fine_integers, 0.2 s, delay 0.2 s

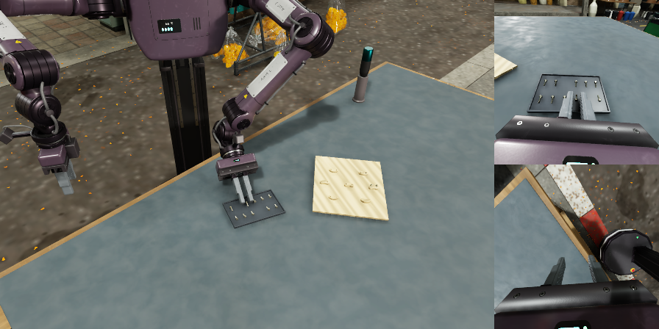R 504 -332 155, 0 0 -100, -100 0 0, 44. L 523 94 18, 86 7 -50, 8 -100 0, 13. Base. Camera 1271 -79 772, -75 18 -64, 24 97 -1
50382,-33164,15545,-22177,22211,17,4398,52291,9447,1764,-26799,-1079,-15514,1302,0,0,0

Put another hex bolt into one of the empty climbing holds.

50410,-33177,15531,-22178,22212,16,4398,52311,9402,1610,-26890,-1121,-15444,1002,0,-4,-3
